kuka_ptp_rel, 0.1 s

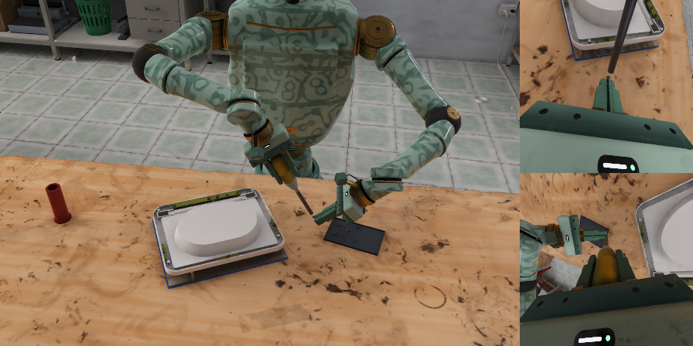R joints 105 22 -99 91 126 -66 66, 514 25 212, 0 50 -87, 26 -84 -48, 33. L joints 59 42 -63 89 120 -69 136, 512 117 74, 0 -72 -69, -100 0 -1, 2. Torso joints 284. Base. Camera 1470 75 937, -79 -10 -60, -12 99 0

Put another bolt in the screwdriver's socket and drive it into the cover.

R: GRIP(0.0)
L: PTP_REL {A1 0.07, A2 -0.06, A3 -0.04, A4 0.05, A5 0.01, A6 0.00, A7 0.27}
L: GRIP(0.0)
